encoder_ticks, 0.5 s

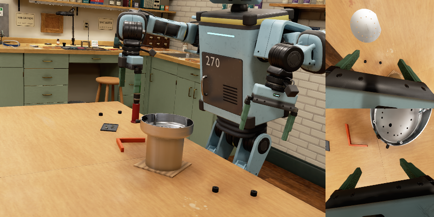R joints 109 14 -100 80 -80 84 -115, 497 -39 300, 0 0 -100, -1 100 0, 110. L joints 17 102 -17 107 -80 69 -114, 362 527 286, 14 -6 -99, 79 -60 15, 110. Torso joints 509. Base. Camera 1149 1226 572, -53 -82 -24, -85 52 8
3285,2203,906,2953,1141,3000,735,110,2247,3204,1850,3265,1135,2833,755,110,509,0,0,2048

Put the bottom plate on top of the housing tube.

3293,2205,906,2960,1142,3000,740,110,2357,3109,1658,3137,1073,2805,818,110,508,0,0,2048
